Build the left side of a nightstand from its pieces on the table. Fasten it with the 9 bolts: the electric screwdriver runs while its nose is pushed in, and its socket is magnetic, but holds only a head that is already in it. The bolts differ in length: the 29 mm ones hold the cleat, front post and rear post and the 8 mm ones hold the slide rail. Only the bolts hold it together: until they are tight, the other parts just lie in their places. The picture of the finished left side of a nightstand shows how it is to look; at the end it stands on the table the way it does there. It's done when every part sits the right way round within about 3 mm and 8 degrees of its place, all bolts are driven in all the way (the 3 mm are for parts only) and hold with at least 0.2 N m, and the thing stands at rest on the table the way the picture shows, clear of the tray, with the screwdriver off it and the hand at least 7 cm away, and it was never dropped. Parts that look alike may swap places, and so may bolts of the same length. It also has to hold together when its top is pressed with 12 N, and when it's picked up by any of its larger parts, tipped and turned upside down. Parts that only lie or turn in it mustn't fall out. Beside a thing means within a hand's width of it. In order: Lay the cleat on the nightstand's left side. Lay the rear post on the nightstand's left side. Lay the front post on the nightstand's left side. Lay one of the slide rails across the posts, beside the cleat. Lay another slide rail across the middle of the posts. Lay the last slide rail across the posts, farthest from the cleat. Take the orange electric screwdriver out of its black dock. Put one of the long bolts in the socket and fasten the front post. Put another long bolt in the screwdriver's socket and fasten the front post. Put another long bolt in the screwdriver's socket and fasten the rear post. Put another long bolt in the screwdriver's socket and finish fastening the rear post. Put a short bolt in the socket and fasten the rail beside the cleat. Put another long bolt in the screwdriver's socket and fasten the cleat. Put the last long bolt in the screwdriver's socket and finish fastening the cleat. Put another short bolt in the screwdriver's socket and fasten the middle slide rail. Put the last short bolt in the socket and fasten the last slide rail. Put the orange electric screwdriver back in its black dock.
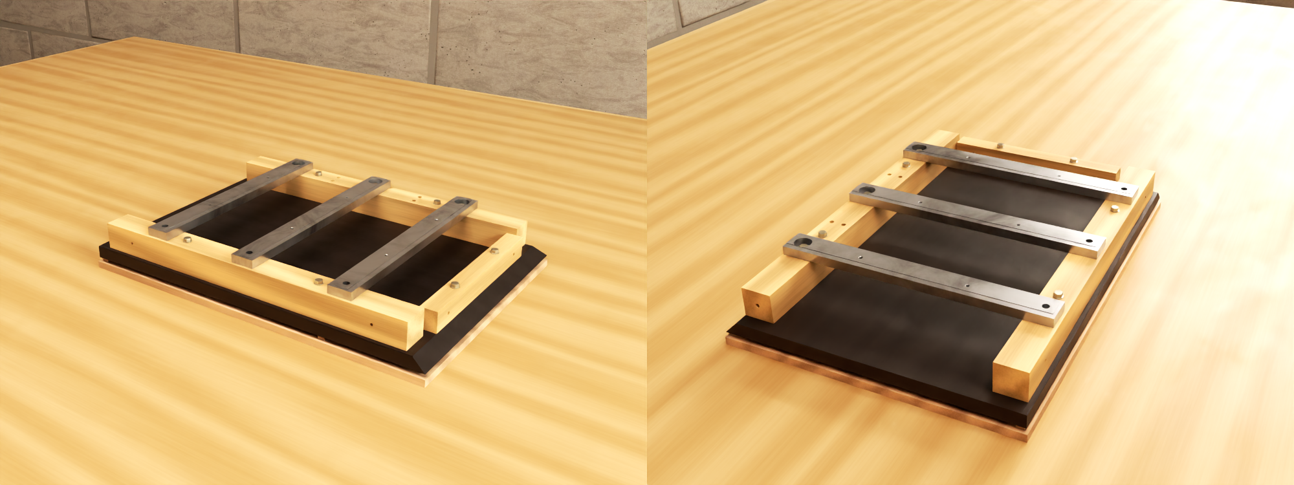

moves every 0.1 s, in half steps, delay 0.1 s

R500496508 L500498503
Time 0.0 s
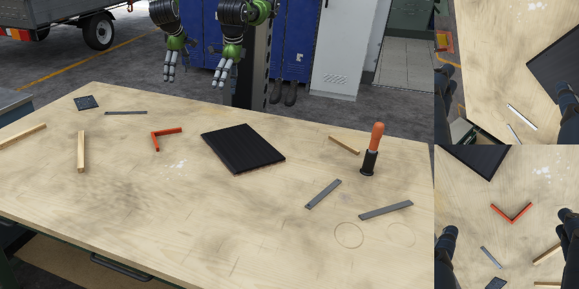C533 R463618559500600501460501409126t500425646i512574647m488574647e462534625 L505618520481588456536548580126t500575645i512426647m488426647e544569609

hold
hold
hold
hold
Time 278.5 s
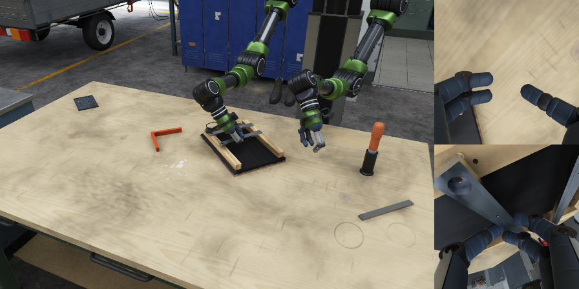C533 R519680543548579537475472593005t500487644i512516646m488502642e534631613 L581672510513599495524492403032t500525629i512476631m488476631e630642587

R501502501i500486495m500504502
Rt500507497i500487495
R503500503
Ri500488496
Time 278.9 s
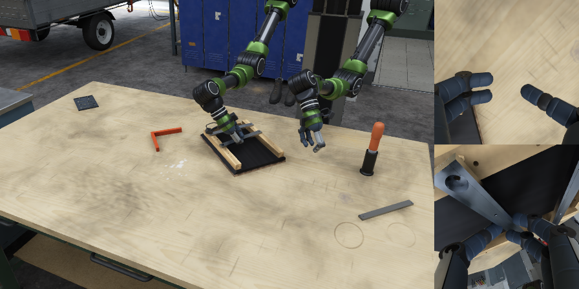C533 R519680543548579537475472593008t500486645i512515646m488506644e534631613 L581672510513599495524492403032t500525629i512476631m488476631e630642587

Rm500501500
Rt500507497
R503498500
Ri500489496
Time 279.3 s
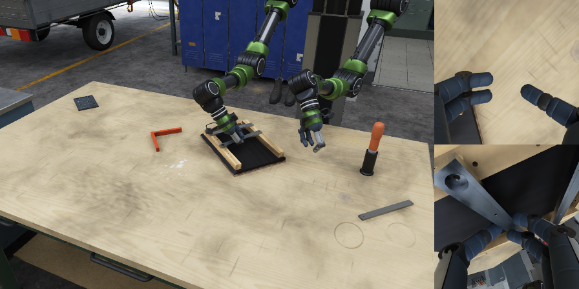C533 R519680544548579537475472593009t500485645i512515646m488507644e534631613 L581672510513599495524492403032t500525629i512476631m488476631e630642587

hold
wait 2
R503498503t500504499i500494498
Rt500499500i500499500
Rt500498500i500501500m500502500
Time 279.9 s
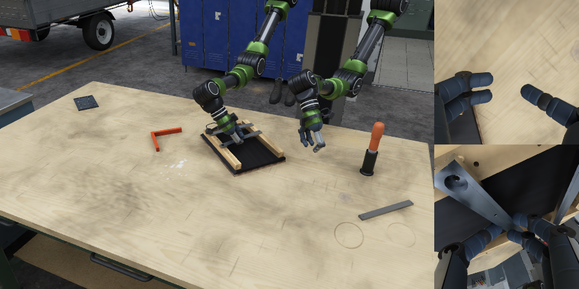C533 R519681543548579537475472593009t500485645i512515646m488507644e534631613 L581672510513599495524492403032t500525629i512476631m488476631e630642587

Rt500497500i500503500m500503500
Rt500497500i500504500m500505501
Rt500492500i500509500m500512501
Ri500507500m500513502
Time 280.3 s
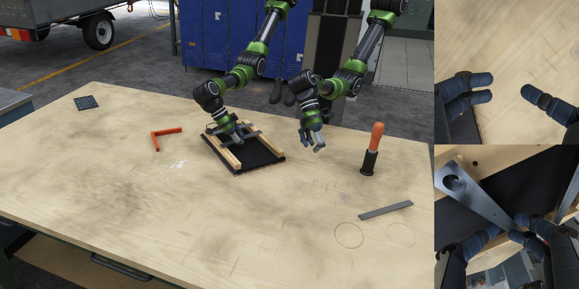C533 R519681544548579537476472593016t500481645i512519646m488510644e535631613 L581672510513599495524492403032t500525629i512476631m488476631e630642587

Ri500504501m500511502
hold
Rt500499500m500504501
Rt500493500i500506500m500508500
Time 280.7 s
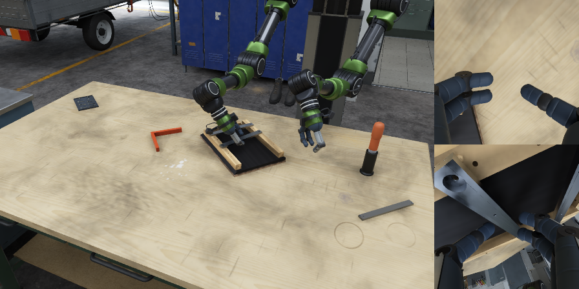C533 R519681544548579537476472593031t500475645i512524647m488523646e535631613 L581672510513599495524492403032t500525629i512476631m488476631e630642587

R501496501m500508500
R501488501t500493500i500507500m500508500
R501480501t500496500i500505500
R503472500497498503500t500497500m500503500
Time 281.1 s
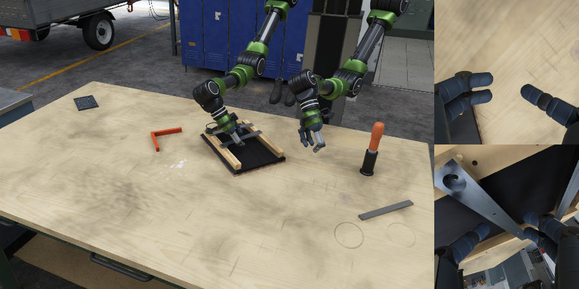C533 R519679543548580537476472593046t500468645i512531647m488531646e534631613 L581672510513599495524492403032t500525629i512476631m488476631e630642587

R504468501496496504500
R507468504490490510500
R507470507483484517500
R509474508476478521500
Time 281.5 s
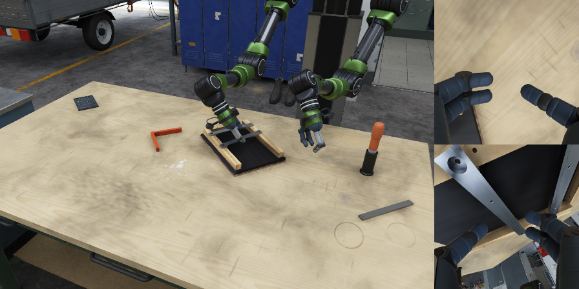C533 R519675544543583535473475593049t500466645i512532647m488532646e536633614 L581672510513599495524492403032t500525629i512476631m488476631e630642587

R510476510473476524500
R510478510472474526500
R510480510473474527500
R510480510473474527500
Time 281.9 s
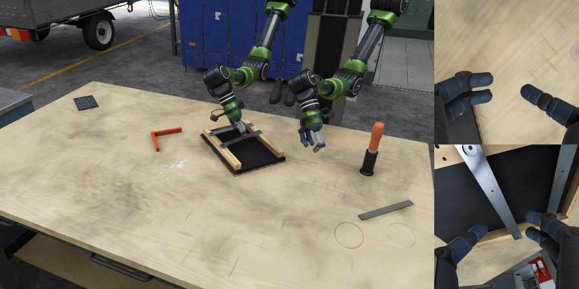C533 R520672545526593526463485592049t500466645i512532647m488532646e541640619 L581672510513599495524492403032t500525629i512476631m488476631e630642587

R509480508473474527500
R510480510470474527500
R510480510470474527500
R510482510473476524500
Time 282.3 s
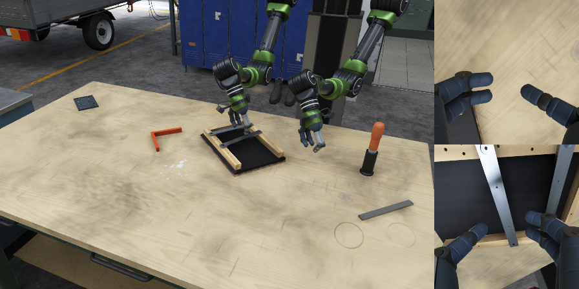C533 R521669546509599513451493587049t500466645i512532647m488532646e546645625 L581672510513599495524492403032t500525629i512476631m488476631e630642587

R507484507479480521500
R506488506486484514500
R503492503492490509500
hold
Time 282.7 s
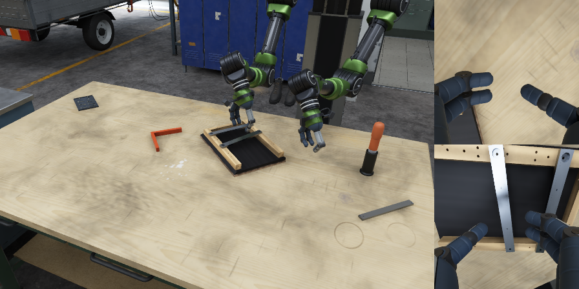C533 R521667546499600503444497583049t500466645i512532647m488532646e549649628 L581672510513599495524492403032t500525629i512476631m488476631e630642587

R501498501
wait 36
Ri500499500
R501504501t500504500i500497500m500497500
R501510501t500508498i500493498m500494499
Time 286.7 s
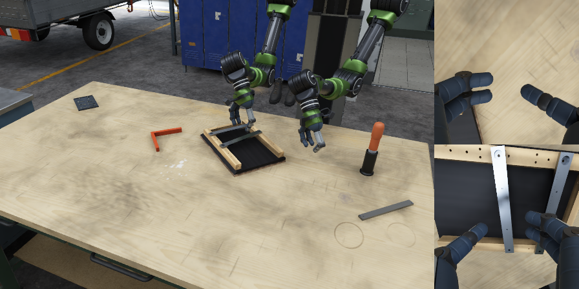C533 R521667546498600503443497582048t500466645i512532647m488532646e549649628 L581672510513599495524492403032t500525629i512476631m488476631e630642587

R504522501t500515496i500488497m500488498
R504532501t500518495i500485497m500486497
R504542501t500515496i500487497m500487497
R504544501t500493503i500505502m500505502
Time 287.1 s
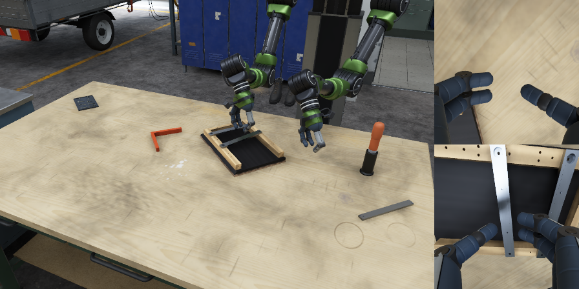C533 R522672546499600503443497582017t500484641i512518644m488518644e550650630 L581672510513599495524492403032t500525629i512476631m488476631e630642587

R504542501
R501538501500500500500t500487504
R501534501m500504501
R501528501
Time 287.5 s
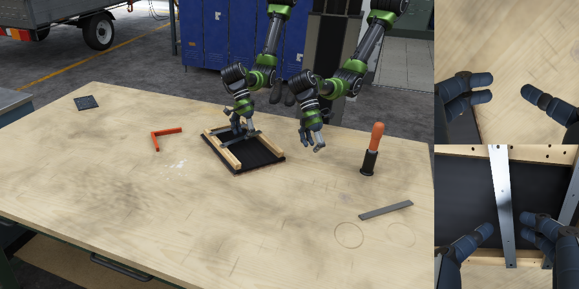C533 R522679546499600503443497582037t500473645i512526646m488527647e551651632 L581672510513599495524492403032t500525629i512476631m488476631e630642587

R501522501
R501514501
R501508501
hold
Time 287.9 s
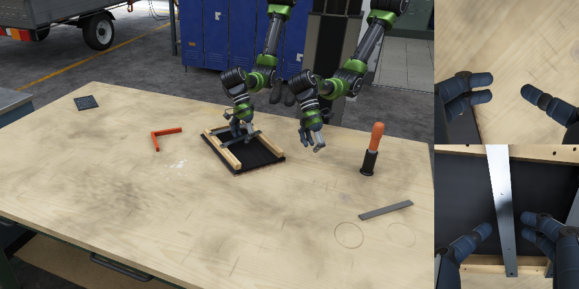C533 R522682546499600503443497582038t500472645i512526646m488527647e551652632 L581672510513599495524492403032t500525629i512476631m488476631e630642587

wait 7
Rt500502500i500498500m500497500
Rt500504500i500496500m500495500
Rt500504500
Rt500501500i500499500m500498500
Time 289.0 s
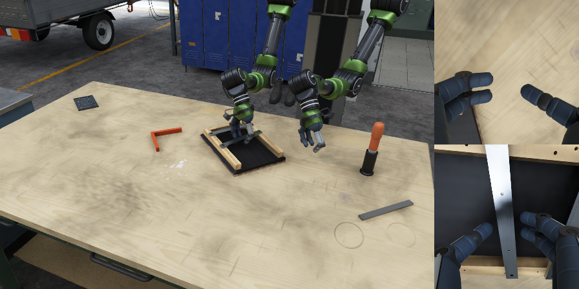C533 R522682546499600503443497582033t500474645i512524646m488524647e551652632 L581672510513599495524492403032t500525629i512476631m488476631e630642587

Rt500505499i500496499m500496499
Rt500506499i500495499m500495499
Rt500505499i500496499m500496499
Rt500504499i500496499m500496499
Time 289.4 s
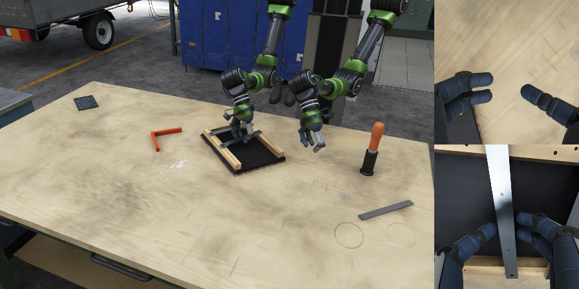C533 R522682546499600503443497582022t500480644i512520646m488519646e551652632 L581672510513599495524492403032t500525629i512476631m488476631e630642587

Ri500498500
Rt500503500i500497500m500497500
Rt500503500
Ri500497500m500497500
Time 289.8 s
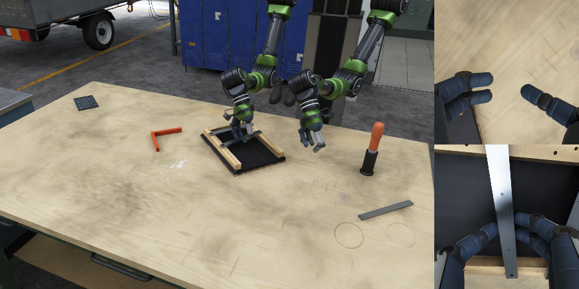C533 R522682546499600503443497582018t500482644i512517645m488517646e551652632 L581672510513599495524492403032t500525629i512476631m488476631e630642587

Rt500503499m500496499
Rt500504499i500497500
Rm500496499
Ri500497499
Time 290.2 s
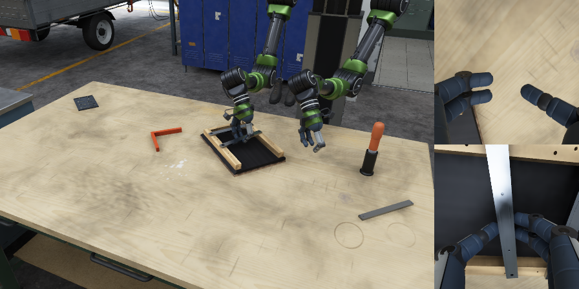C533 R522682546499600503443497582017t500483644i512517646m488517646e551652632 L581672510513599495524492403032t500525629i512476631m488476631e630642587

Ri500496499
Rm500495499
hold
Rt500504499
R503498500
hold
Rt500507498i500495498m500493498
Rt500514494i500489496m500488495
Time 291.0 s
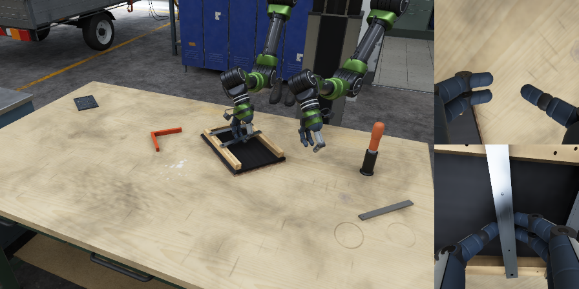C533 R522682546499600503443497582016t500483644i512516646m488516646e551652632 L581672510513599495524492403032t500525629i512476631m488476631e630642587

Rt500520491i500484494m500483493
Rm500482493
Ri500483493
R501496501
R501494501
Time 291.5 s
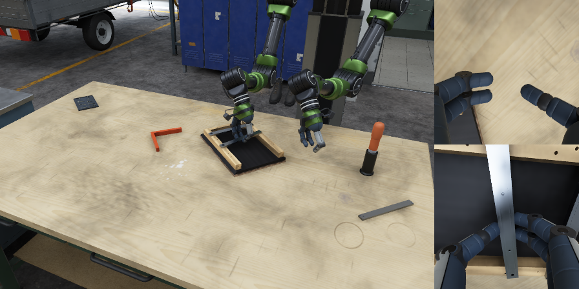C533 R522682546499600503443497582014t500485644i512516646m488516646e551652632 L581672510513599495524492403032t500525629i512476631m488476631e630642587

R501490501
R501488501m500482492
R501486501
R501488501
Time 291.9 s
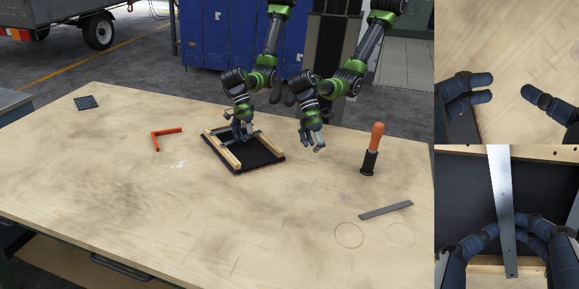C533 R522681546499600503443497582014t500485644i512516646m488515646e551651632 L581672510513599495524492403032t500525629i512476631m488476631e630642587

R501490501500502500500
R501492501500506500500
R501494501500510500500
R503496500500512500500
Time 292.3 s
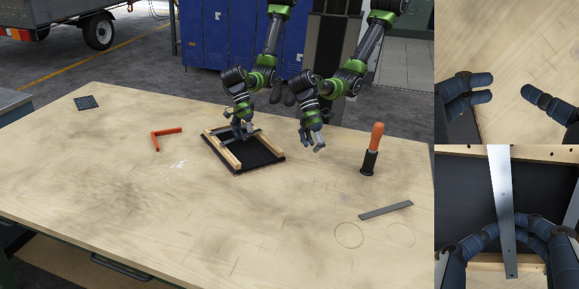C533 R522680546499600503444497583014t500484644i512516646m488515646e551651632 L581672510513599495524492403032t500525629i512476631m488476631e630642587

R503496500500514500500
R503496500500514500500
R503498500501516501500
R503498500501516501500
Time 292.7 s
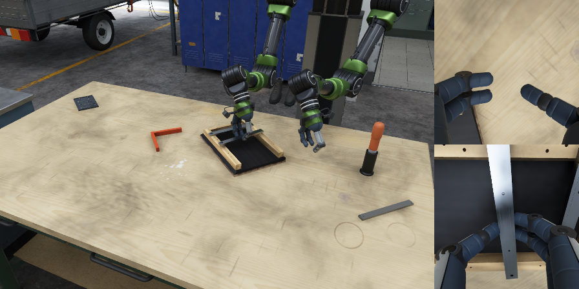C533 R522680546499600503451497587014t500484644i512516646m488515646e552652633 L581672510513599495524492403032t500525629i512476631m488476631e630642587

R503498500499512501500
R503498503499510501500
hold
R501500501
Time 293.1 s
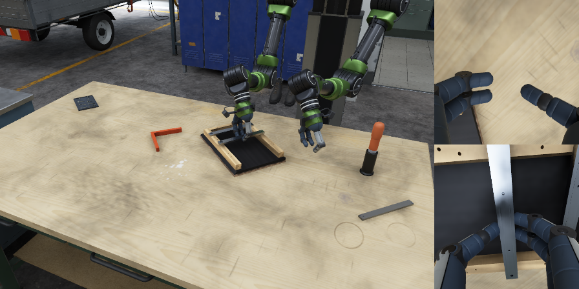C533 R522680546499600503457497590014t500484644i512516646m488515646e552652633 L581672510513599495524492403032t500525629i512476631m488476631e630642587

hold
hold
hold
hold
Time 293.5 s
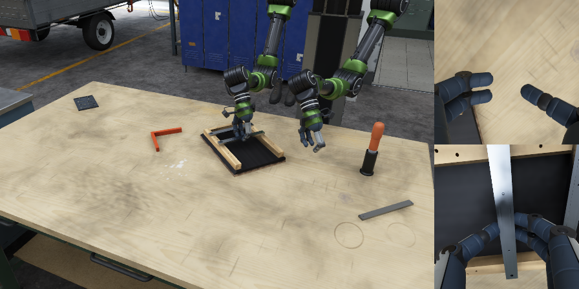C533 R522680546499600503458497591014t500484644i512516646m488515646e552652633 L581672510513599495524492403032t500525629i512476631m488476631e630642587

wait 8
R503498503
hold
R504500501500498500500
R504500501
hold
hold
hold
Rt500518492m500482492
hold
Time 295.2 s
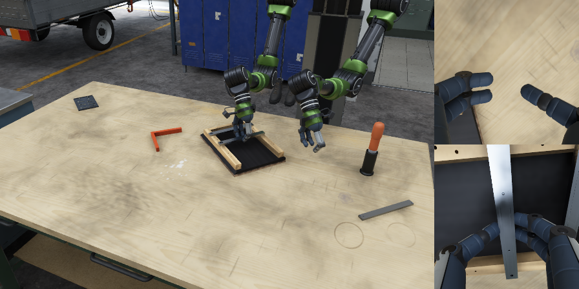C533 R522681546499600503457496590014t500484644i512516646m488515646e553652633 L581672510513599495524492403032t500525629i512476631m488476631e630642587

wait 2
R501498501t500515494i500486495m500484494
R501500501t500512496i500489496m500487495
Rt500509497i500491497m500489496
R501502501t500508497i500492497m500491496
R501502501t500507498i500493498m500492497
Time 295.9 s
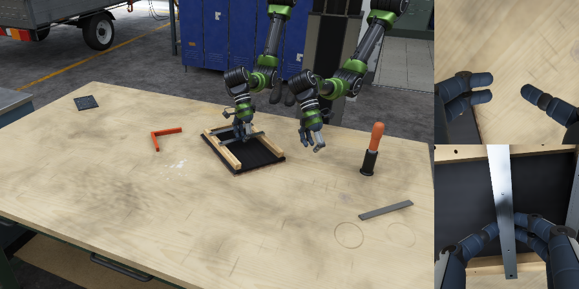C533 R522681546499600503457497590015t500483644i512516646m488515646e553653634 L581672510513599495524492403032t500525629i512476631m488476631e630642587

R501502501t500506498i500494498
Rm500493497
Rt500506498i500495498
R501500501m500494498
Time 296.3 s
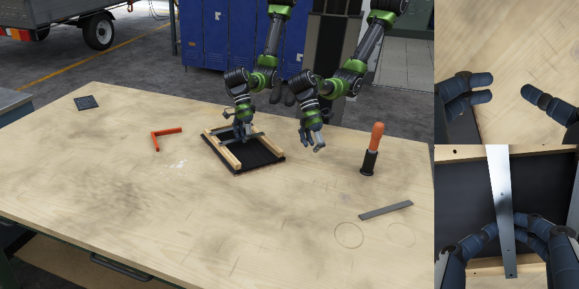C533 R522682546499600503457497590016t500483645i512515646m488515646e553653634 L581672510513599495524492403032t500525629i512476631m488476631e630642587

hold
hold
Rt500505499i500496499
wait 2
Rt500506498
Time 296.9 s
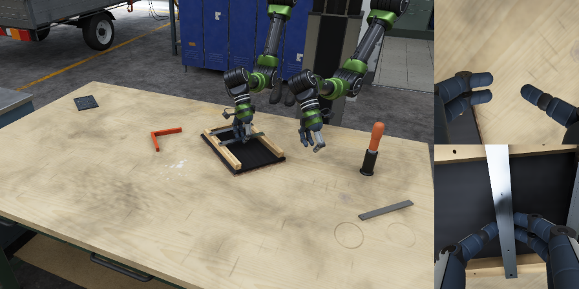C533 R522682546499600503457497590016t500483645i512516646m488515646e553653634 L581672510513599495524492403032t500525629i512476631m488476631e630642587

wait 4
R503500503500502500500
hold
R504500501m500495498
hold
R503500503
Rm500494498
R501500504
R500500503
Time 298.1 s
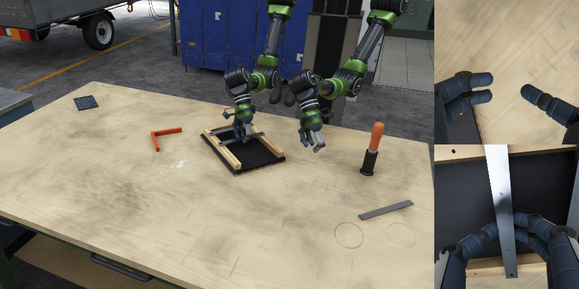C533 R522682546499600503458497591016t500483645i512515646m488515646e553653634 L581672510513599495524492403032t500525629i512476631m488476631e630642587

hold
R501500501
hold
hold
hold
hold
Rm500495499
hold
hold
hold
hold
Ri500497499
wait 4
Rt500503499i500498499m500497499
Rt500501500i500499500m500499500
Rt500499500i500501500m500501500
Rt500497500i500503500m500503500
Rt500496500i500504500m500504500
Rt500494500i500506500m500507500
Ri500506500
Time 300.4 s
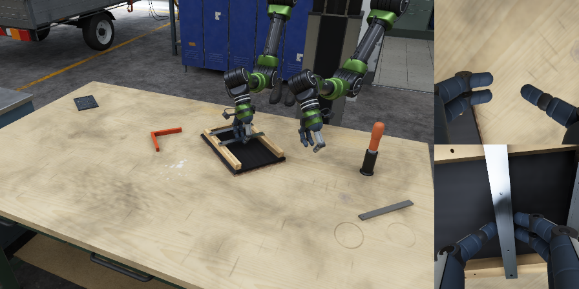C533 R522682546499600503458496591023t500479645i512519646m488519646e553653634 L581672510513599495524492403032t500525629i512476631m488476631e630642587

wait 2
Rm500501500
Rt500497500i500504500m500504500
R501494501
R501486501t500494500i500506500m500506500
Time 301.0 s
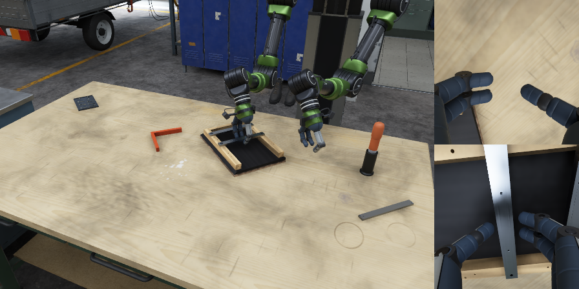C533 R522682546499600503458496591035t500474645i512525646m488525646e553653634 L581672510513599495524492403032t500525629i512476631m488476631e630642587

R501468501
R501452501t500495500i500505500m500505500
R501438501
R503434500
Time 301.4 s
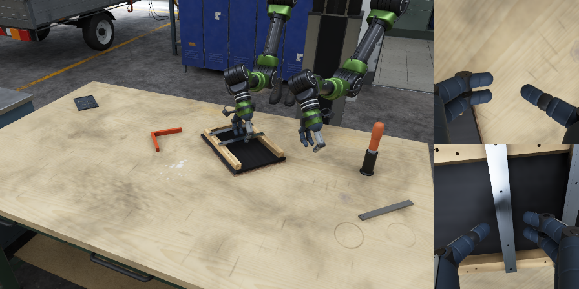C533 R522677546499600503458497591046t500468645i512531646m488531646e552652632 L581672510513599495524492403032t500525629i512476631m488476631e630642587

R503438500
R503450500
hold
hold
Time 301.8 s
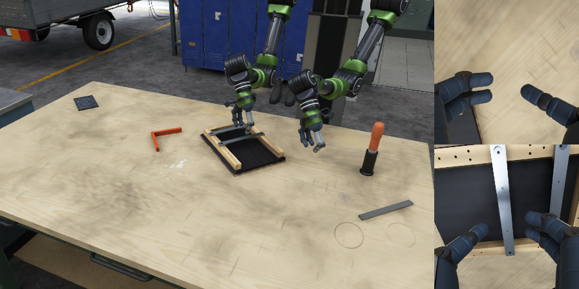C533 R522668546499600503458497591048t500467645i512532646m488532646e551650630 L581672510513599495524492403032t500525629i512476631m488476631e630642587

hold
R501496501
hold
hold
hold
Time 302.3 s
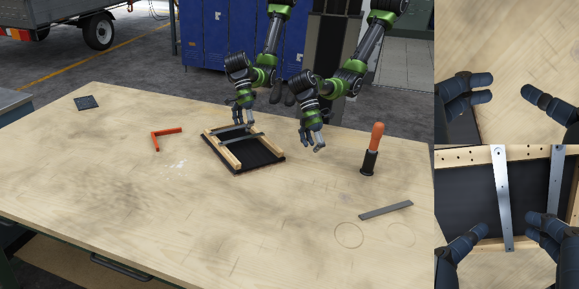C533 R522667546499600503458496591048t500467645i512532646m488532646e550650629 L581672510513599495524492403032t500525629i512476631m488476631e630642587

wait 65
Rt500499500i500501500m500501500 Lt500501500i500499500m500499500
R501496496500502500500t500498500i500502500m500502500 L499494499t500502500i500497500m500498500
R499490484500504500500t500499500m500501500 L491488494500502503500t500501500i500499500m500499500
R494480466497510500500t500492500i500508500m500508500 L480474489501506504500t500508501i500492501m500492501
R490468445496514499500t500497500i500502500m500502500 L467460482503510508500t500504501i500497500m500497501
R487456425496520499500t500491500i500508500m500509500 L456446473503512511500t500508503i500492503m500492503
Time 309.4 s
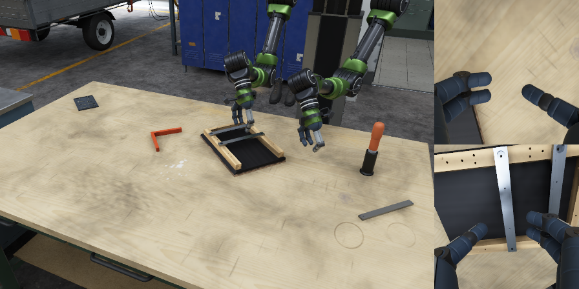C533 R522666543499600503460497592056t500463645i512536646m488536647e549647626 L579670509511599495522492403040t500529630i512472632m488472631e628640586

R484446408493522499500m500505500 L446438469504514516500t500508509i500493508m500493508
R484442400493526499500t500491500i500509500m500509500 L440432463504516516500t500507506i500492506m500492506
R481440397492526500500t500491500i500507500m500507500 L438428463506516517500t500508510i500491510m500491510
R481438397492528500500i500508500m500508500 L438426463504516518500t500507508i500492509m500492509
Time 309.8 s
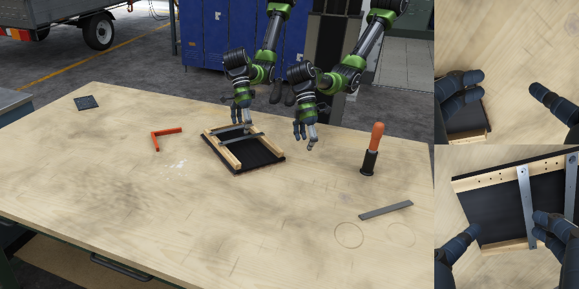C533 R519658528501600500472500596071t500455645i512543646m488543647e546638615 L570661503504600497515496401058t500538637i512463638m488463638e623632579

R481436397492526500500t500492500i500506500m500506500 L438426463504516518500t500508506i500491506m500491506
R481436397492526500500t500494500i500508500m500508500 L439426465504516518500t500507504i500494504m500494504
R480438395492526500500t500491500i500508500m500508500 L438428466504516518500t500508502i500495501m500495501
R481440400492526500500t500494500i500508500m500508500 L440430466503516517500t500507501i500494501m500494501
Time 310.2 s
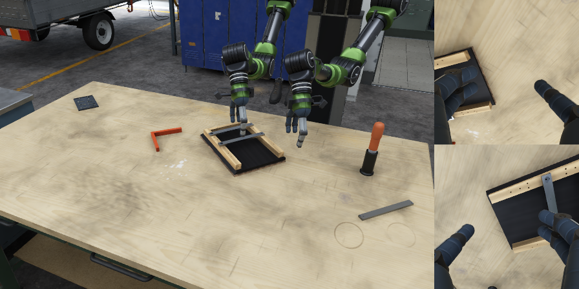C533 R516648511501600497487503599089t500446645i512552646m488552647e544625603 L559649497494600500506500400078t500548645i512453646m488453646e618621573

R483444407492526500500t500491500i500509500m500509500 L445436468504516516500t500509500i500494500m500494500
R487452422492522500500t500494500i500507500m500507500 L453444473503514514500i500492500m500492500
R490462442494516500500t500487500i500513500m500513500 L466456480503510511500t500513500i500486500m500486500
R493474465494510500500t500491501i500509501m500509501 L479470490t500518500i500481500m500481500
